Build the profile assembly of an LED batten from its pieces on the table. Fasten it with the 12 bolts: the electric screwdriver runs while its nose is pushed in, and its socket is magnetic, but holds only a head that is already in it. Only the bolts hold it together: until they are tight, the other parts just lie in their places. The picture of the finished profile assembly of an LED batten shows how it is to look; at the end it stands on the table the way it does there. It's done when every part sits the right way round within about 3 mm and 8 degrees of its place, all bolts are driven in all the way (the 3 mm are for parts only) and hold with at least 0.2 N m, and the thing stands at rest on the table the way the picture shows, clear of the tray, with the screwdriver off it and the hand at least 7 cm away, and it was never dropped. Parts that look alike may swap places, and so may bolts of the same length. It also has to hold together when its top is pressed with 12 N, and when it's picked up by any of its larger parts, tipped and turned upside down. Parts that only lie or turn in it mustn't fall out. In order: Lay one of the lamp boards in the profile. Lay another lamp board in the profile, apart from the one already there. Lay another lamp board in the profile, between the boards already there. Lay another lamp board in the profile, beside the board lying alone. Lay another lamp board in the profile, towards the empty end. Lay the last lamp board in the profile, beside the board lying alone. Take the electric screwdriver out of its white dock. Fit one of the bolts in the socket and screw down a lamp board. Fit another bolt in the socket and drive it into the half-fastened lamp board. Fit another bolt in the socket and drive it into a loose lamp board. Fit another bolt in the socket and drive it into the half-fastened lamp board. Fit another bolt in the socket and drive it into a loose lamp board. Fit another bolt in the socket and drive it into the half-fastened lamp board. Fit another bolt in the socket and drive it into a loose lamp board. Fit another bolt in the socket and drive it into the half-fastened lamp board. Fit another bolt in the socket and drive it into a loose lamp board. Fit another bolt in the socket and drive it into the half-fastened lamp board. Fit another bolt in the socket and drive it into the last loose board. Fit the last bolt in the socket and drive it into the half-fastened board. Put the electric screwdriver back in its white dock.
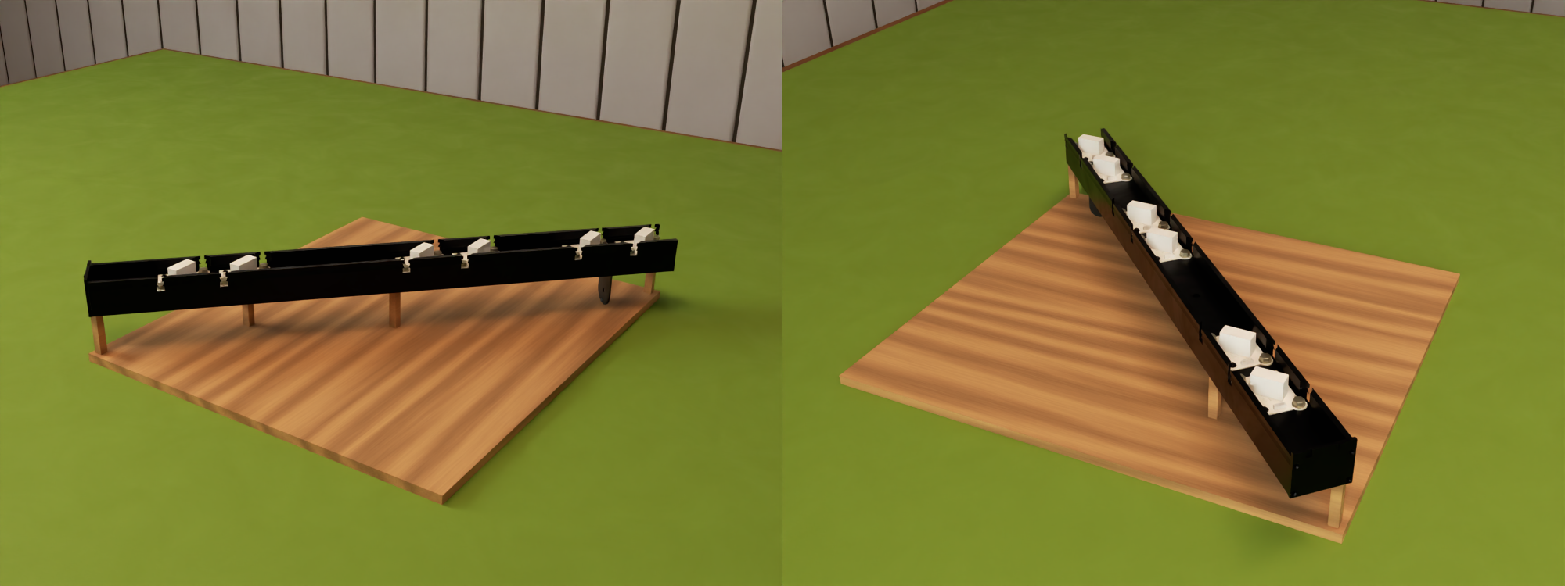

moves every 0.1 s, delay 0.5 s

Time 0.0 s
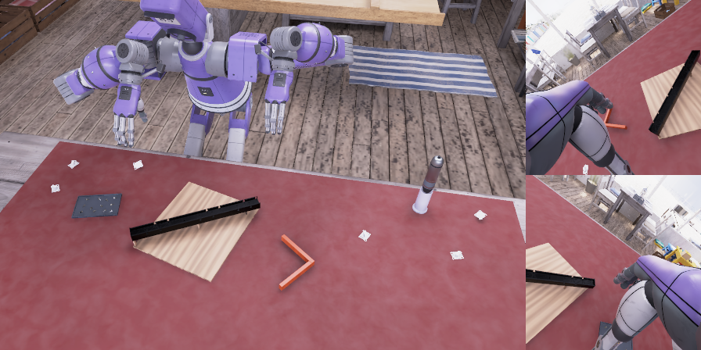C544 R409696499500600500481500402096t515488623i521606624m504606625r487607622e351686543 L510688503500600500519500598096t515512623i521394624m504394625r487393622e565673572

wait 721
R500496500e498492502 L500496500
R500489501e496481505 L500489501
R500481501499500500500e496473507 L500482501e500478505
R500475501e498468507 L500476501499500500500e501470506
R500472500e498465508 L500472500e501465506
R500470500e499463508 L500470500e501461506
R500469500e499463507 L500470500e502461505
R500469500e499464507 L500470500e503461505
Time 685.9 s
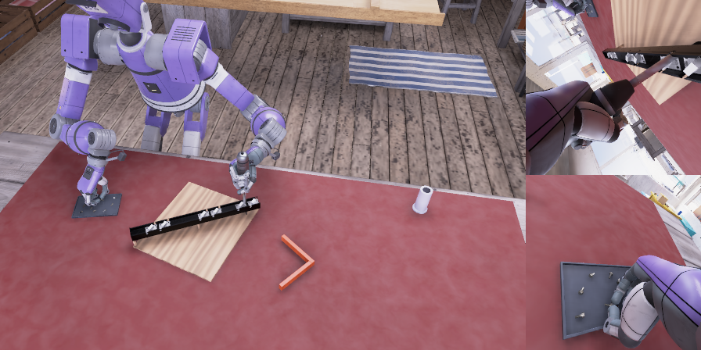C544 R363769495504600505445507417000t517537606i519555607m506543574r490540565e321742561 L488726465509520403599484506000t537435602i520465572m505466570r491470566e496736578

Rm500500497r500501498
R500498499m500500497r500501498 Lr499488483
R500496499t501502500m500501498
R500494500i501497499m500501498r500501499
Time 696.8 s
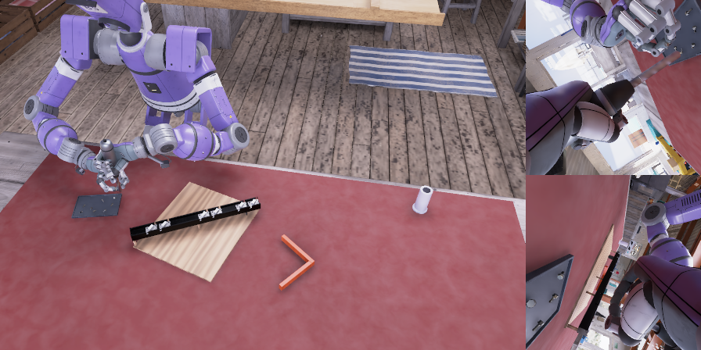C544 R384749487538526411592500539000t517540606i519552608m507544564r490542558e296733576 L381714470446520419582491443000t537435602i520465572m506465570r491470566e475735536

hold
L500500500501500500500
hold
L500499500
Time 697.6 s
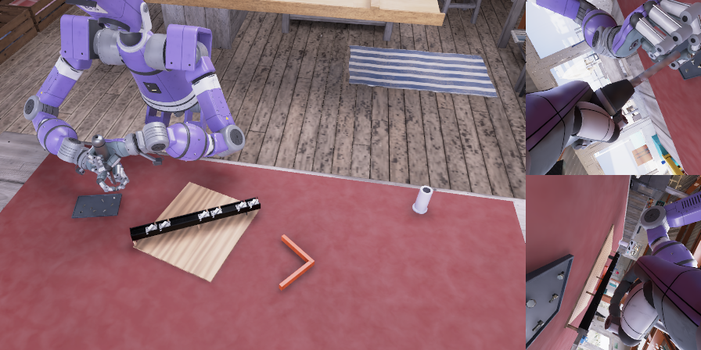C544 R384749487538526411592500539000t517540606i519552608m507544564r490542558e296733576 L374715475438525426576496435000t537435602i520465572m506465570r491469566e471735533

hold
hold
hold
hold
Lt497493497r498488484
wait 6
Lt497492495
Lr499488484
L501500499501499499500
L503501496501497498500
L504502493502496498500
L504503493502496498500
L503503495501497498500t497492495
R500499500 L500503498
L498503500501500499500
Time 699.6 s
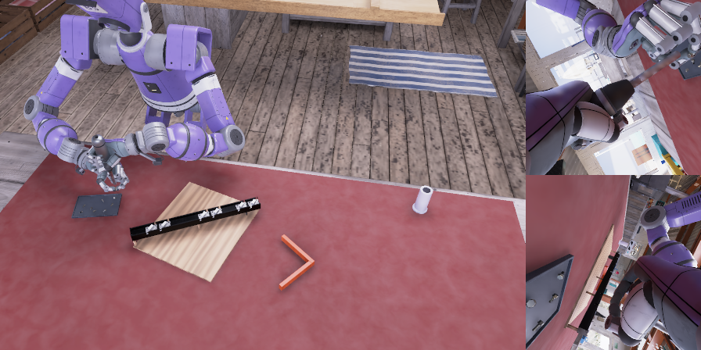C544 R384749487538526411592500539000t517540606i519552608m507544564r490542558e296733576 L375715474439526425577496436000t537435602i520465572m506465570r491470566e472734533

R500500500 L497502501r500488483
L498501500
L499500500
L499500500t497492495
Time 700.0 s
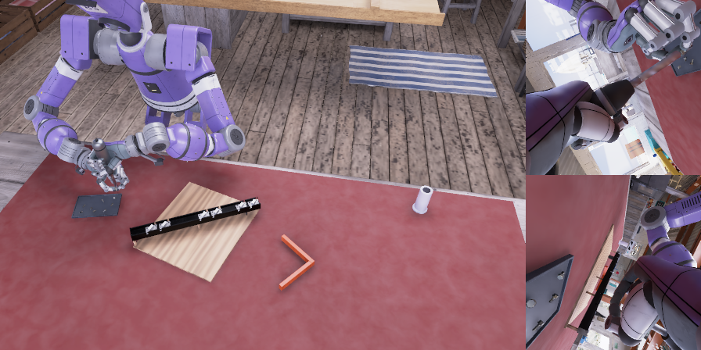C544 R384749487538526411592500539000t517540606i519552608m507544564r490542558e296733576 L376716472443528423579495439000t537435602i520465572m506465570r491470566e472734533

L499501500
L499501500
hold
L500500500
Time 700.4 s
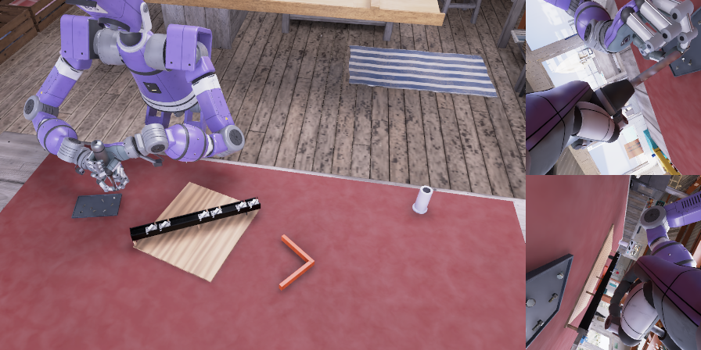C544 R383749487538526411592500539000t517540606i519552608m507544564r490542558e296733576 L375717471443529423579495439000t537435602i520465572m506465570r491470566e471735532

Lr499488484
L501501499m500492486
L502501500
L502500501
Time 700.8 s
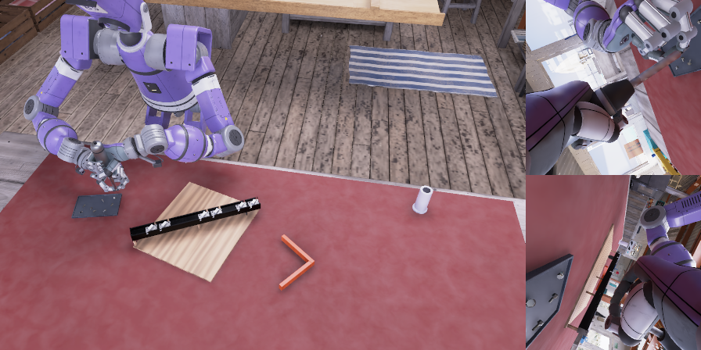C544 R384749487538526411592500539000t517540606i519552608m507544564r490542558e296733576 L375718471443529423579495439000t537435602i520465572m506465570r491470566e471735533

L501499502
L499499502
L498500502
L498500501
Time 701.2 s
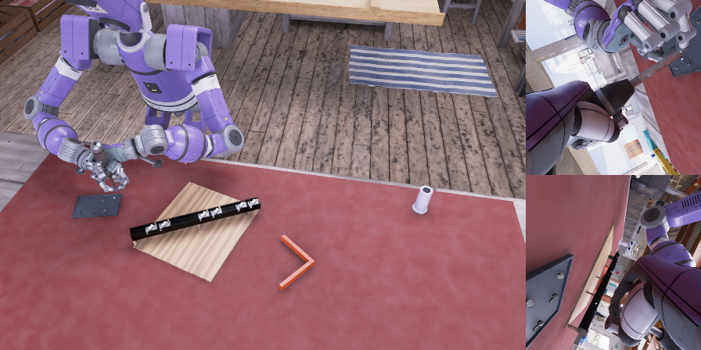C544 R384749487538526411592500539000t517540606i519552608m507544564r490542558e296733576 L375718471443529423579495439000t537435602i520465572m505465570r491469566e471735533

R500499500 L499500500r498488483
Rt500503498 L500500499
L501500500
hold
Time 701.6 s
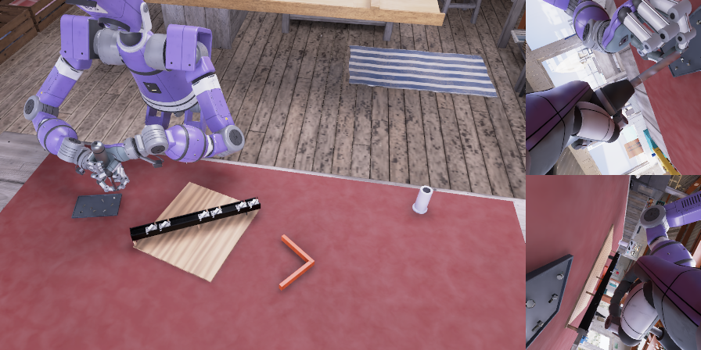C544 R384749487538526411592500539000t518540606i519552608m507544564r490542558e296733576 L375718472443528423580495440000t537435602i520465572m505465570r491469566e471735533

L501498500
L501497500
L501496499
L500495499r499488484
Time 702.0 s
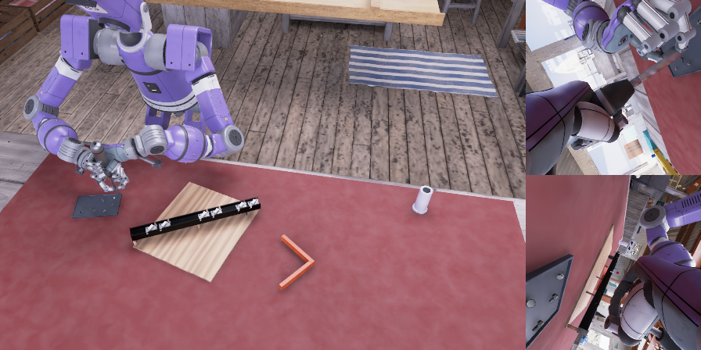C544 R383749487538526411592500539000t518539606i519552608m507544564r490542558e296733576 L374719471443529423579494439000t537435602i520465572m505465570r491470566e471735533

L500493499
L500493500
Rt501503499 L501493500
Rr499501500 L501494500
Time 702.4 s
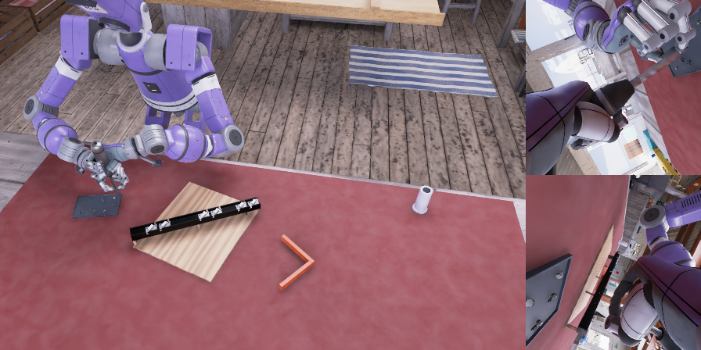C544 R384748487538526411592500539000t517540606i519552608m507544564r490542558e296733576 L375718471443529423579495439000t537435602i520465572m505465570r491470566e471735533

L500500500
Ri501497498
hold
hold
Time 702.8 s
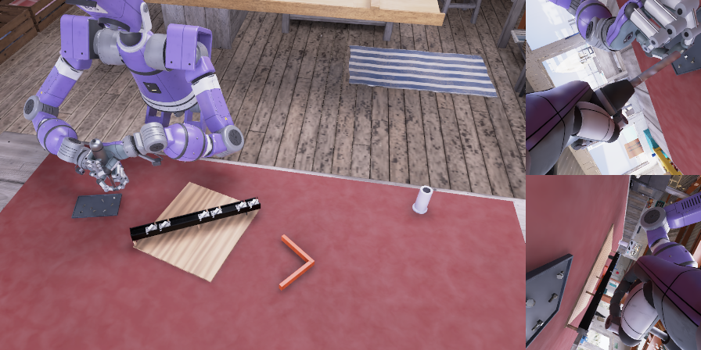C544 R384748487538526411592500539000t517540605i519551607m507544564r490542558e296733576 L375716471443529423579495440000t537435602i520465572m505465570r491470566e470734531

L500499501r500488484
hold
hold
hold
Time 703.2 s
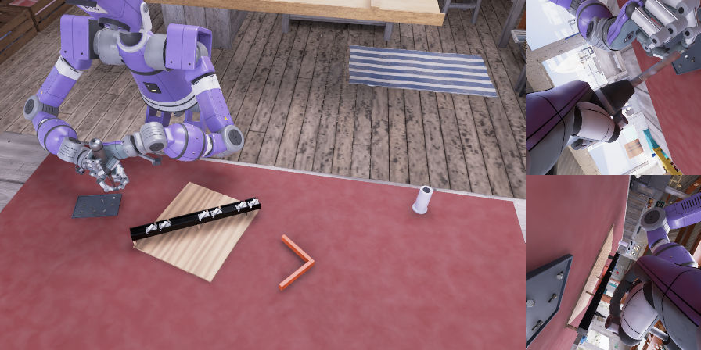C544 R384748487538526411592500539000t518540605i520551607m507544564r489543558e296733576 L375715471443529423579495439000t537435602i520465572m505465570r491470566e471734531

hold
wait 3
Lr499488483
hold
hold
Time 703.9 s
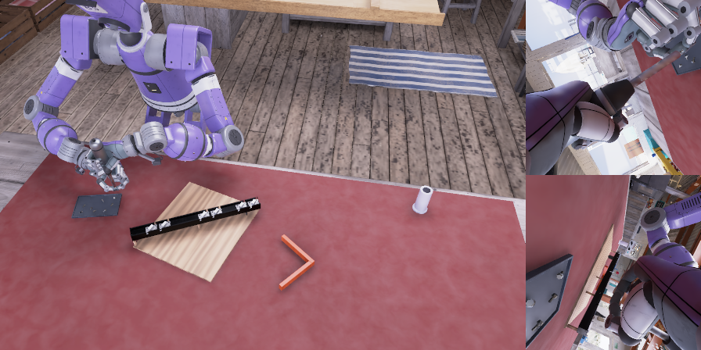C544 R384748487538526411592500539000t518540605i520551607m507544564r489543558e296733576 L375715471443529423579495439000t537435602i520465572m505465570r491469566e471734531

Lt497493495
hold
hold
hold
Lr498488484
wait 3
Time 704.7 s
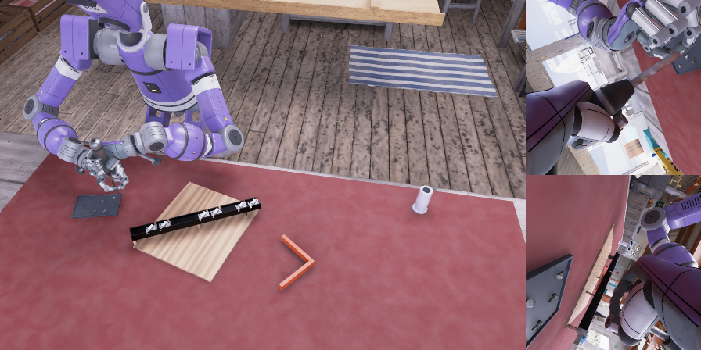C544 R384748487538526411592500539000t518540605i520551607m507544564r489543558e296733576 L375715471443529423579495439000t537434601i520465572m505465570r491470566e471734531

hold
hold
hold
Lt497494497
Lr499488484
hold
Lm501492486
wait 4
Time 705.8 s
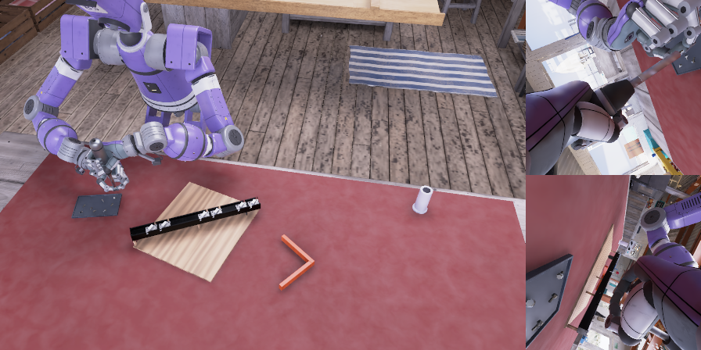C544 R384748487538526411592500539000t518540605i520551607m507544564r489543558e296733576 L375715471443529423579495439000t537435601i520465572m505465570r491470566e471734531

Lm500492486r500488483
hold
hold
hold
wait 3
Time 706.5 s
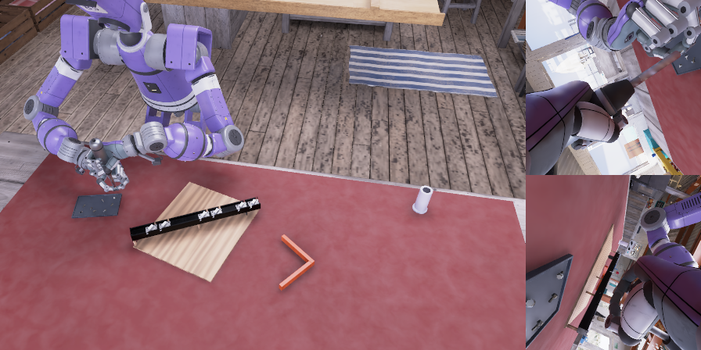C544 R384748487538526411592500539000t518540605i520551607m507544564r489543558e296733576 L375715471443529423579495439000t537435602i520465572m506465570r491470566e471734531

hold
Li502493483r499488484
hold
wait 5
Lr498488483
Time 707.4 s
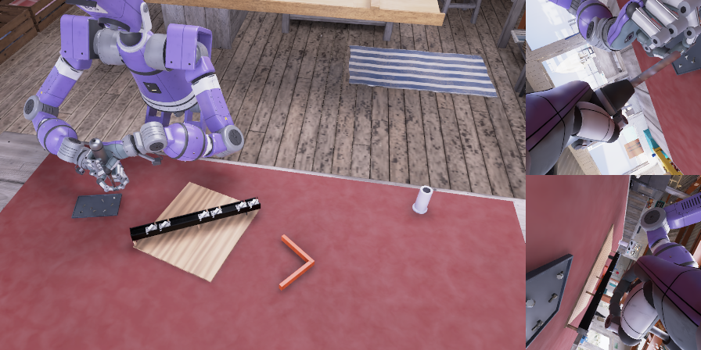C544 R384748487538526411592500539000t518540605i520551607m507544564r489543558e296733576 L375715471443529423579495439000t537435602i520465572m506465570r491469566e471734531

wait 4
Lt498494496
hold
Lr499488484
hold
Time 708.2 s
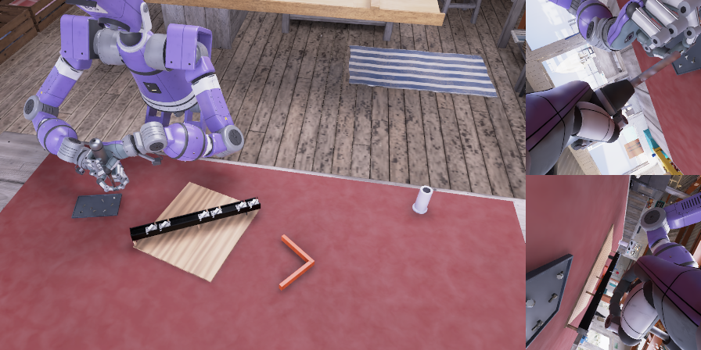C544 R384748487538526411592500539000t518540605i520551607m507544564r489543558e296733576 L375715471443529423579495439000t537435602i520465572m506465570r491470566e471734531

hold
hold
Lt497493497
hold
Lm500492486
hold
hold
hold
Lt497492495r500488484
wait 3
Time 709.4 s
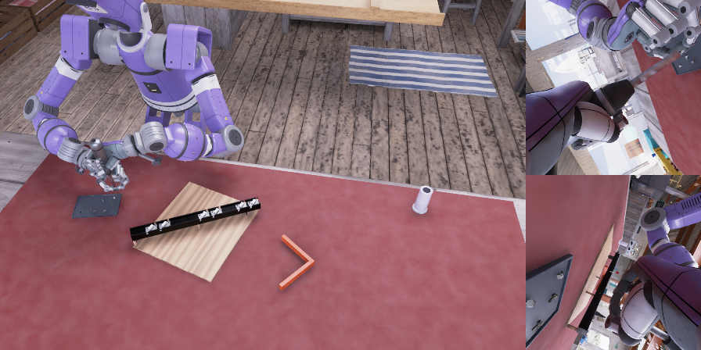C544 R384748487538526411592500539000t518540605i520551607m507544564r489543558e296733576 L375715471443529423579495439000t537435603i520465572m505465570r491470566e471734531

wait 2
Rt500502499i500497499m500500501 L501497500
Rt500499500i500501500m500499504r501499503 L501491499t497492495r499488483
R498500502t500495500i499506500m500499507r501498507 L508487497500498500500
R494500505t500494501i499509501m500499508r500498507 L523489496500496499500
R489500507503500501500t500497501i499505501m500500506r500499505 L537494496499494499500
R484501506510500504500t500496501i499505500 L545498497499492499500
R482502502517500507500 L548501497499491499500
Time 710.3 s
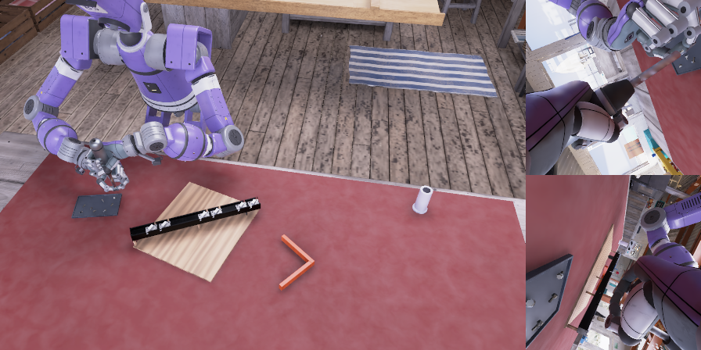C544 R384748487538526411592500539000t518540606i520551607m507544564r489543558e296733576 L375715471443529423579495439000t537435602i520465572m505465570r491469566e471734531

R484503496523501509500 L551501497498490499500e533495529
R487504491525501511500 L553501496498490499500
R491504489526501511500 L552502495499490499500t497492495
R491504488526501510500 L551502494499490498500r498488484
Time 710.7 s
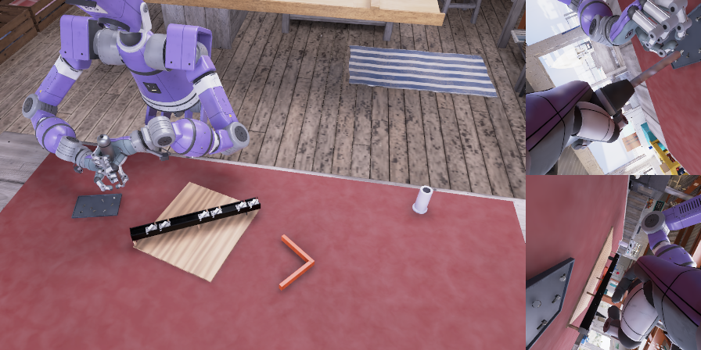C544 R381749489538528412592499539000t518535606i519559608m507543573r490540565e294731578 L385711469448527419583493444000t537435602i520465572m505465570r491470566e477731533

R490504489526500510500 L550502495498491498500
R491505489526500510500 L550501497498491498500e515496530
R491505488525501510500 L551500497499490499500
R491506488525501510500 L551500496499490499500
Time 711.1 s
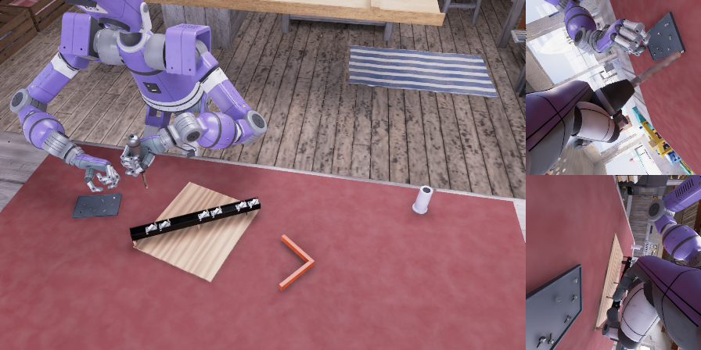C544 R374751489532558425592499538004t518533607i518561608m507543574r490540566e290723569 L407711468460525412590491457000t537435602i520465572m505465570r491469566e492728545

R491506488526500510500 L551501496499490498500
R492505489524500510500 L552502496499489498500
R493504492518501508500 L552502496499489498500r499488484
R495503495512501505500 L548503497500491498500
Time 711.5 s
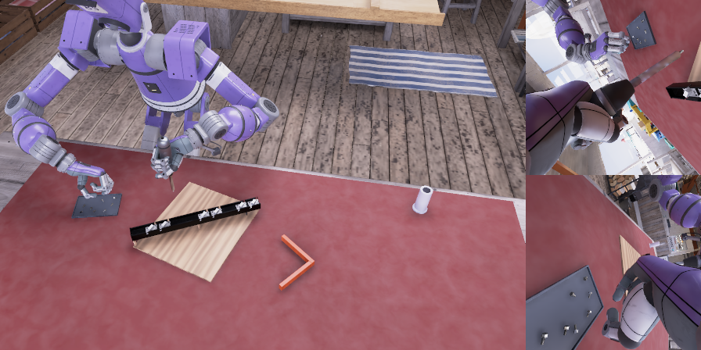C544 R369754485520587455593498537004t518533607i518561608m507543574r490540566e296716554 L430712466473523406595488470000t537435602i520465572m505465570r491469566e502725559

L540506498500493499500
R499500499501500501500 L533510497500495499500
R499500500 L527512497500497499500
L520512497501498500500
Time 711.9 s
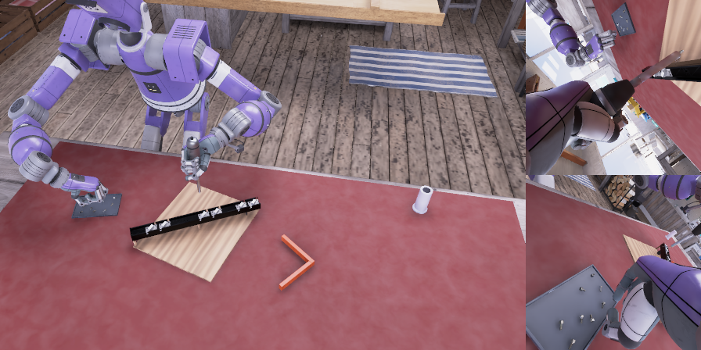C544 R365757481506599491593497536004t518533607i518561608m507543574r490540566e309710539 L453712464488520403598486484000t537435602i520465571m505465570r491469566e504725569

L513510498
L509506499501499500500r500488484
L504503500
hold
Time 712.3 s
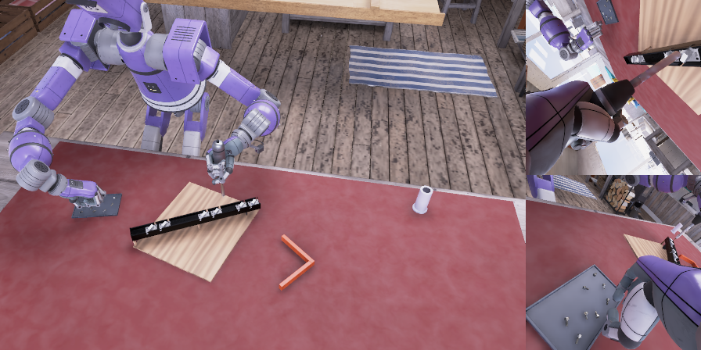C544 R363758480502600502594498535004t518533607i518561608m507543574r490540566e314707534 L472715463498519402598484495000t537435602i520465571m505465570r491469566e503727574

hold
hold
hold
hold
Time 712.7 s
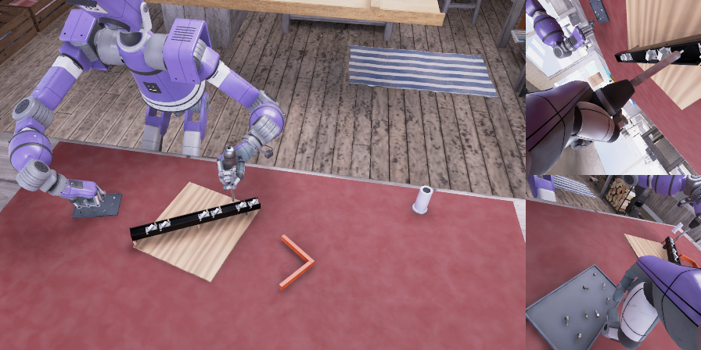C544 R363758480502600502594498535004t518533607i518561608m507543574r490540566e314707534 L479719462499519402599483496000t537435602i520465571m505465570r491469566e502729575

hold
Lr499489484
hold
hold
Lt497493495
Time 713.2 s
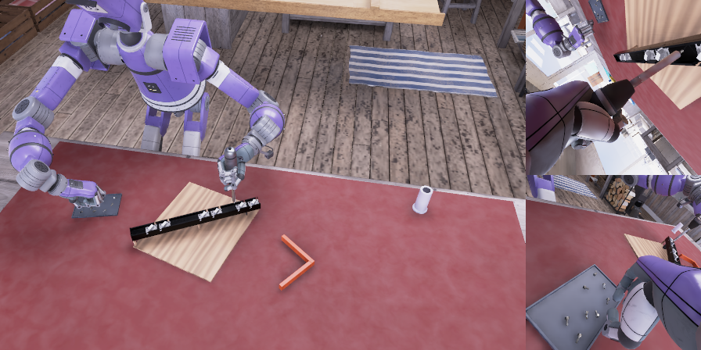C544 R363758480502600502594498535004t518533607i518561608m507543574r490540566e314707534 L479719462500519402599483497000t537435602i520465571m505465570r491469566e502729575

Lm501492486
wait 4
Lm500492486
Lt498494497r498489484
hold
L501499499500500500500
L503499498499500500500
L504499497498500499500
L504499497498500499500r499488484
L503500498498500499500
L503500498498500499500
L502501499498500499500
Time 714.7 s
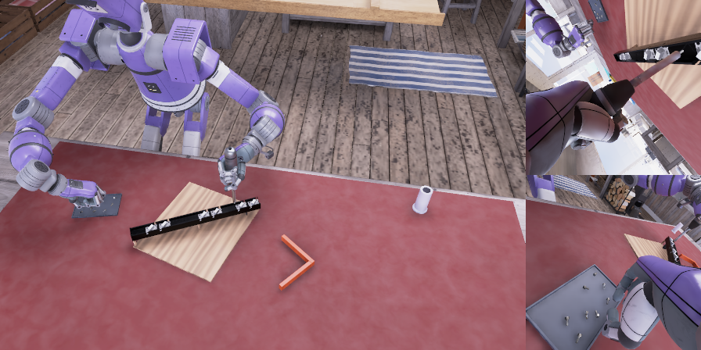C544 R363758480502600502594498535004t518533607i518561608m507543574r490540566e314707534 L479719461500518402599483497000t537435602i520465571m506465570r491469566e501729575

L500503502498500499500r499488484
L500503502
L500503501
L500504500
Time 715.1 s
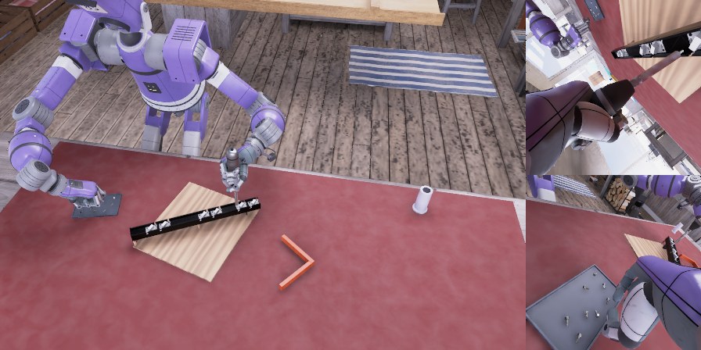C544 R363758480502600502594498535004t518533607i518561608m507543574r490540566e314707534 L481719460500514401598482497000t537435602i520465571m506465570r491469566e500730574

L500504500t497494497
L500502501r500488484
L500501501
L500501499502500500500
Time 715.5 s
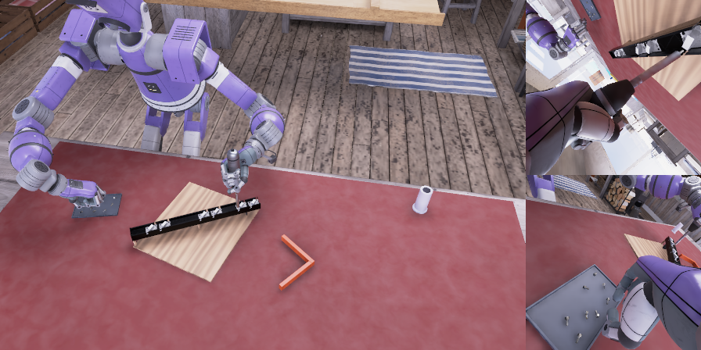C544 R363758480502600502594498535004t518533607i518561608m507543574r490540566e314707534 L481720460500511401598481498000t537435602i520465571m506465570r491469566e499732575

L500502497503500501500
L501502496503500501500
L502501496504500501500
L502501496505500501500t497493496
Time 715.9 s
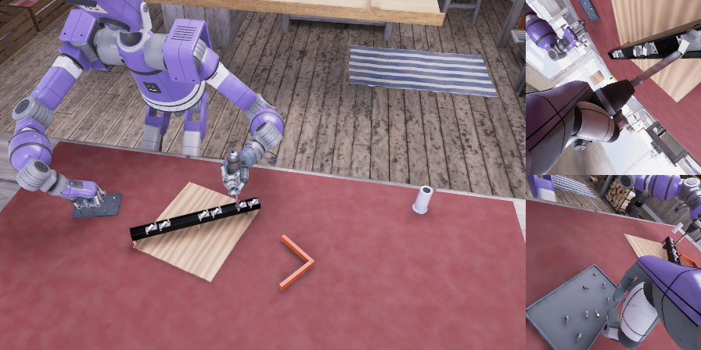C544 R363758480502600502594498535004t518533607i518561608m507543574r490540566e314707534 L481722460500511401598481498000t537435602i520465571m506465570r491469566e498733575

L501501496504500501500r499489483
L501502497503500501500
L501502498503500501500
L500502499
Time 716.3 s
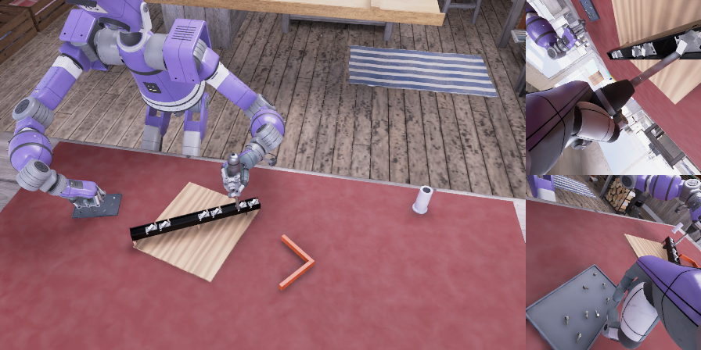C544 R363758480502600502594498535004t518533607i518561608m507543574r490540566e314707534 L481723459500514401598482497000t537435602i520465571m506465570r491469566e499732574

L500502500
L500499500
hold
hold
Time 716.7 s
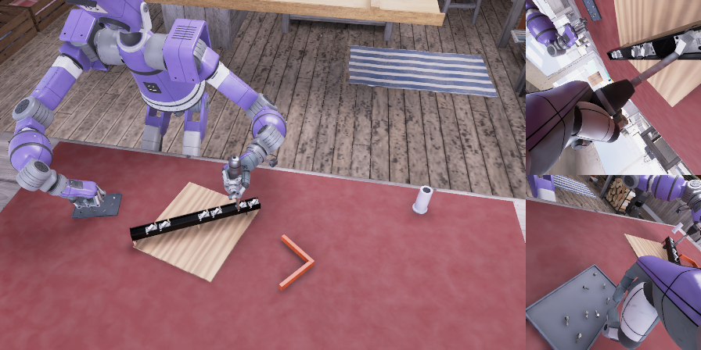C544 R363758480502600502594498535004t518533607i518561608m507543574r490540566e314707534 L482724457500519402599484497000t537435602i520465571m506465570r491469566e500730572

hold
hold
Lt497493495
hold
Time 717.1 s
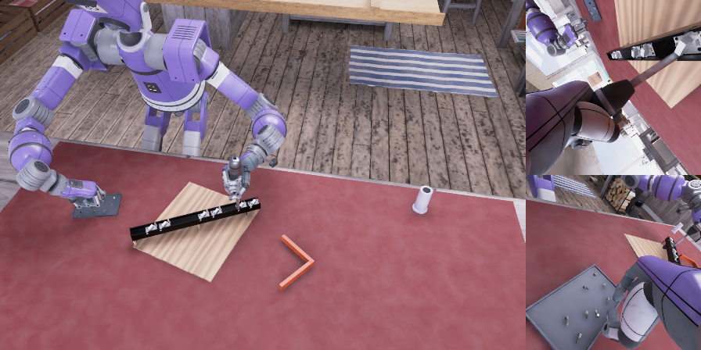C544 R363758480502600502594498535004t518533607i518561608m507543574r490540566e314707534 L482725457500520402599484496000t537435602i520465571m506465570r491469566e501730572

Lr499488484
hold
hold
Lm500492486
Lt497494497
hold
hold
hold
Lr498489484
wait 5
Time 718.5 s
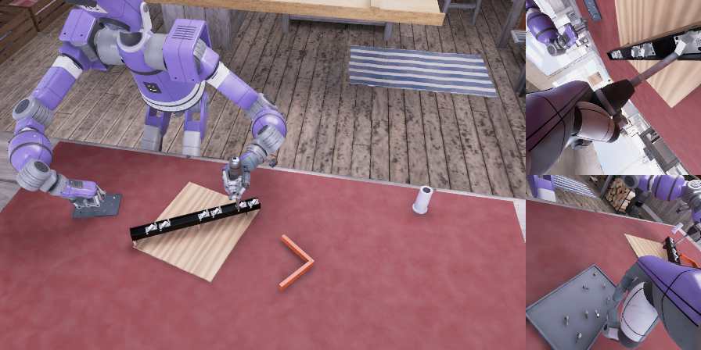C544 R363758480502600502594498535004t518533607i518561608m507543574r490540566e314707534 L482725457500519402599484496000t537435602i520465571m505465570r491469566e500730572

Lr499488484
hold
hold
hold
Lr499488484
hold
hold
hold
hold
hold
Lt498494497r500488484
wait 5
Lt497494496
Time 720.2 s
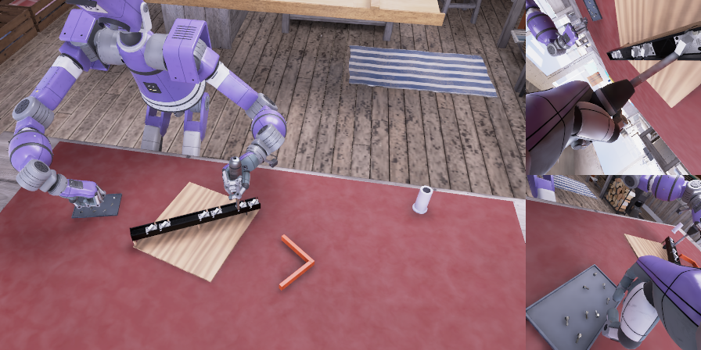C544 R363758480502600502594498535004t518533607i518561608m507543574r490540566e314707534 L482725457500519402599484496000t537435602i520465571m505465570r491469566e500730572

Lr499488484
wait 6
Lr498489484
hold
hold
hold
hold
hold
Lr499488484
hold
hold
hold
hold
Lm501492486
Lr500488484
hold
hold
hold
Lm500492486
hold
hold
Lr499488484
hold
hold
Lt497494497
hold
hold
hold
Lr498489484
hold
hold
hold
Lt497493496
hold
hold
Li501492483r499488484
Lm500492486
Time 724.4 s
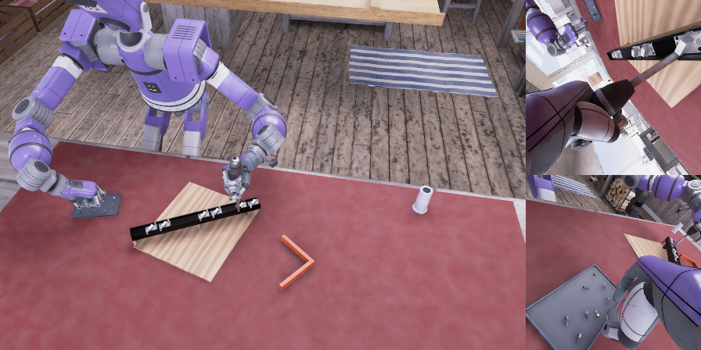C544 R363758480502600502594498535004t518533607i518561608m507543574r490540566e314707534 L482725457500519402599484496000t537435602i520465571m506465570r491469566e500730572

hold
hold
hold
Lr500488484
Li502492483
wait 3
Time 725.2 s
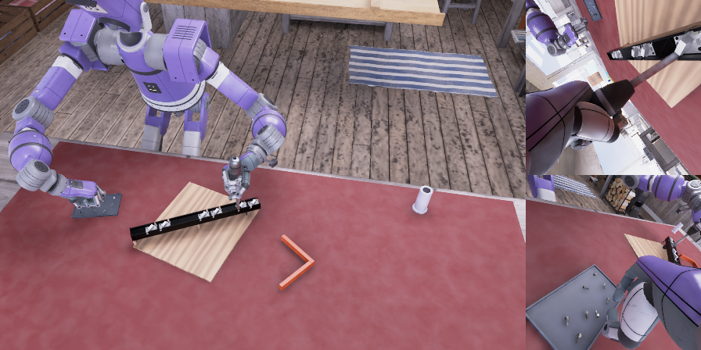C544 R363758480502600502594498535004t518533607i518561608m507543574r490540566e314707534 L482725457500519402599484496000t536435602i519465571m505465570r491469566e500730572

hold
hold
hold
hold
hold
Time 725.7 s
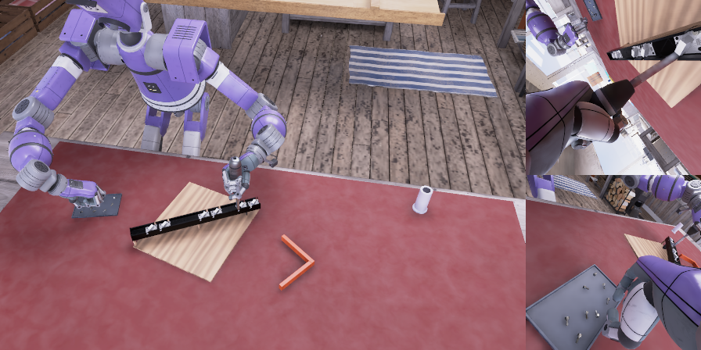C544 R363758480502600502594498535004t518533607i518561608m507543574r490540566e314707534 L482725457500519402599484496000t536435602i519465571m505465570r491469566e500730572

Lr499489484
Li503493483
R500500501500503500500t500501500i500499500 Lt497493495
R500500502500509500500
R499500503500516500500
R500500505500523500500 Lt498493496
R500500506500528500500
R500499506500529500500
R500500507500529500500
R501500507500529500500e479501520
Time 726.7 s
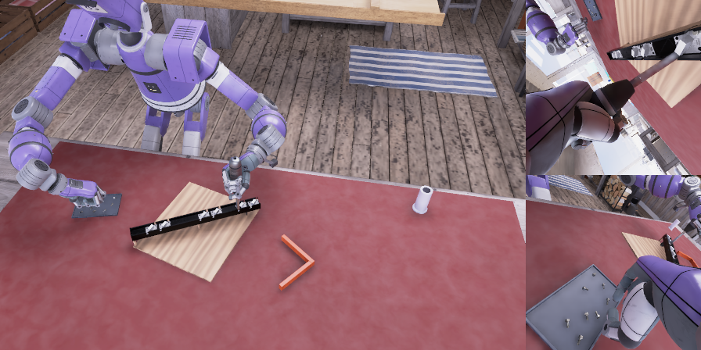C544 R363758480502600501596498529004t518533607i518561608m507543574r490540566e312708536 L482725457500519402599484496000t536435601i520465571m505465570r491469566e500730572

R501500506500529500500 Li502492483
R501499506500529500500
R501500507500529500500
R501500506500529500500
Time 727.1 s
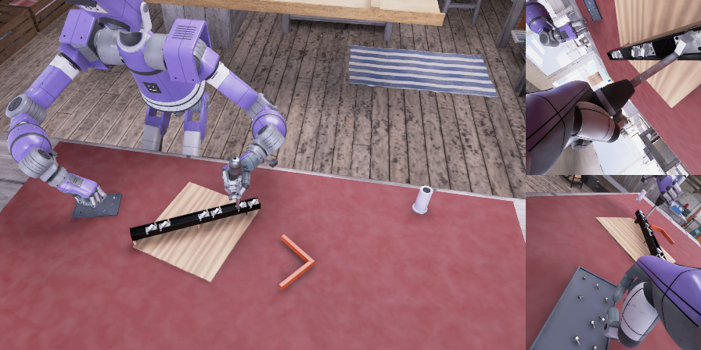C544 R363758483501600501600499490003t518534607i518561608m507543574r490540566e302712545 L482725457499519402599484496000t537435602i520465571m505465570r491469566e500730572

R500500506501529500500 Lr498488484
R500500506501529500500
R501500506500529500500
R501500506500529500500
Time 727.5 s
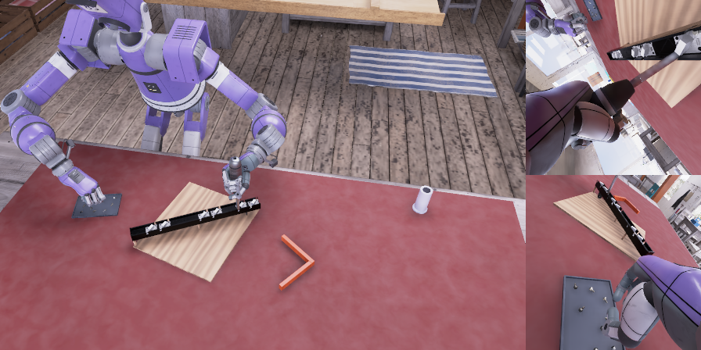C544 R363758485501600500586499448003t518534607i518561608m507543574r490540566e294712553 L482725457499519402599484496000t537435602i520465571m505465570r491469566e500730572

R500500505500529500500 Lt497493497
R500500505501529501500 Lr499488484
R500501506501529501500e516511493 Lt497493496i501492483
R500501506501529500500 L500500501500500500500
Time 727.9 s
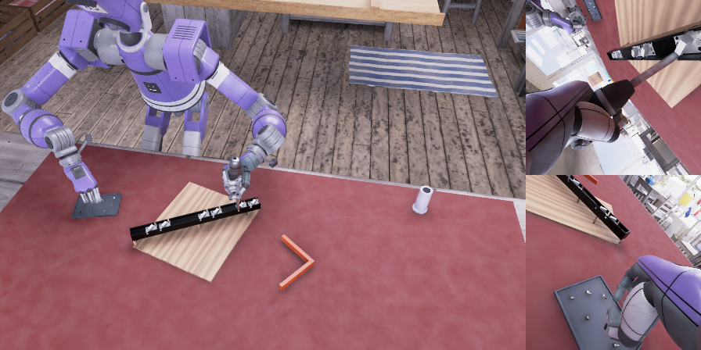C544 R363758488501600501556500417003t518534607i518561608m507543574r490540566e293716557 L482725457500519402599484496000t537435602i520465571m505465570r491469566e500730572

R500500506500529500500
R500500506501528501500
R501501506501525501500
R501501504501520501500
